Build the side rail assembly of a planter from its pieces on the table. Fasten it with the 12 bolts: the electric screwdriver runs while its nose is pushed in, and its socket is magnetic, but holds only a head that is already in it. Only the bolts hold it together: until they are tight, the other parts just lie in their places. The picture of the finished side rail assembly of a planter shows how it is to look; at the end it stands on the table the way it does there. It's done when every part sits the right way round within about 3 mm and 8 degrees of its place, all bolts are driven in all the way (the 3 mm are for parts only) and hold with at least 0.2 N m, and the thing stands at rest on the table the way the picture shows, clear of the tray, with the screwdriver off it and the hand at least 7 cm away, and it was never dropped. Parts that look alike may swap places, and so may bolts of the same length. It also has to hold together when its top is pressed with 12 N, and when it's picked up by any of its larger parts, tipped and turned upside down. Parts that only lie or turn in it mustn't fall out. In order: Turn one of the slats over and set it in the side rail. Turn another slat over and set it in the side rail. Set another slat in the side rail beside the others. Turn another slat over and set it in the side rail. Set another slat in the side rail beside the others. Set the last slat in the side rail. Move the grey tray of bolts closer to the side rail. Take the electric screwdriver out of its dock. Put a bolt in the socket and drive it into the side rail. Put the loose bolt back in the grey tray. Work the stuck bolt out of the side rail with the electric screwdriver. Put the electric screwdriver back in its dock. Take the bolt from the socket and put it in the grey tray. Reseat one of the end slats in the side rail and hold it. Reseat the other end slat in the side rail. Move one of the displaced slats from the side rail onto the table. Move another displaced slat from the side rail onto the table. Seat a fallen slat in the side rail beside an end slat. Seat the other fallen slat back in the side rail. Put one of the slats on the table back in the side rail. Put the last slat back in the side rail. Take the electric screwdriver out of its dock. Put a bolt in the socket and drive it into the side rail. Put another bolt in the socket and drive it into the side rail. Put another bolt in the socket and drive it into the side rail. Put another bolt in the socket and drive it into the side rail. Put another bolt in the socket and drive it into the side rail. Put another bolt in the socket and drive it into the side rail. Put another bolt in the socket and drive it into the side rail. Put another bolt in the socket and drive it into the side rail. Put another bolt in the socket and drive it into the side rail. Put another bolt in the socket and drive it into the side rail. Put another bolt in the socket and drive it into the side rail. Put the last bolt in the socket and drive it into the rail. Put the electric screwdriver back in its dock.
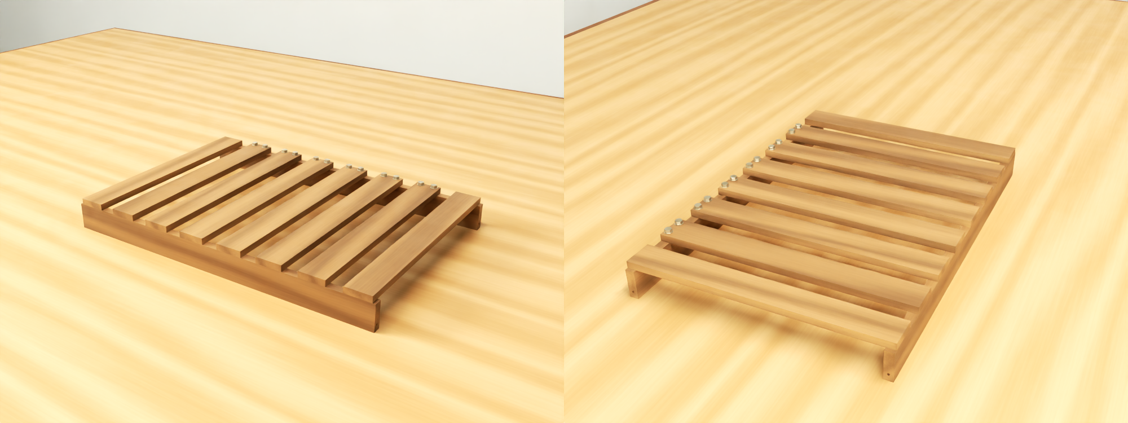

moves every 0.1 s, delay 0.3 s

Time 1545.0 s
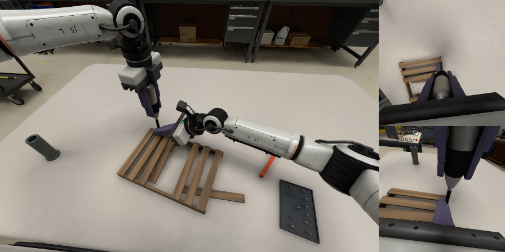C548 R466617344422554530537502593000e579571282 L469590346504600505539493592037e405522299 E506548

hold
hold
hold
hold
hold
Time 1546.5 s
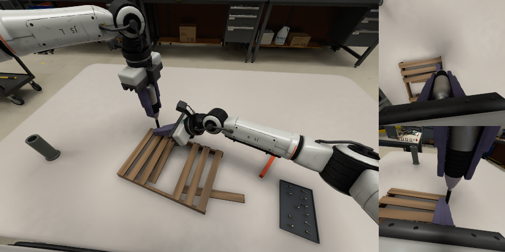C548 R465617344422554530537502593000e579571282 L469590346504600505538493592037e405522299 E506548

hold
hold
hold
hold
hold
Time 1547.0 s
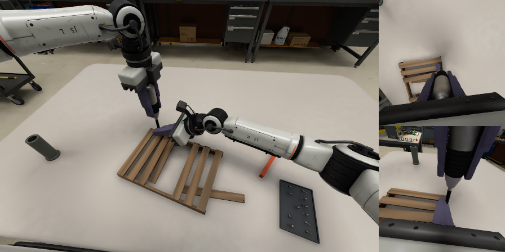C548 R465617344422554530537502593000e579571282 L469590346504600505539494592037e405522299 E506548

hold
hold
hold
hold
hold
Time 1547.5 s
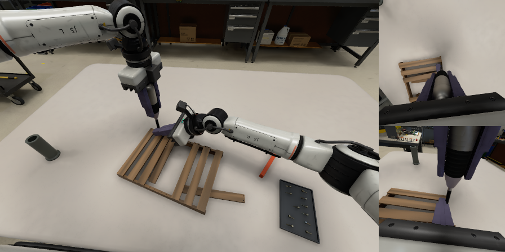C548 R465617344422554530537502593000e579571282 L469590346504600505538494592037e405522299 E506548

hold
hold
hold
hold
hold
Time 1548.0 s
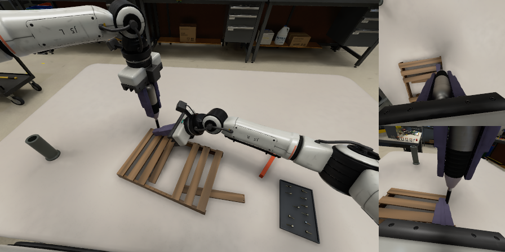C548 R465617344422554530537502593000e579571282 L469590346504600505539494592037e405522299 E506548

hold
hold
hold
hold
hold
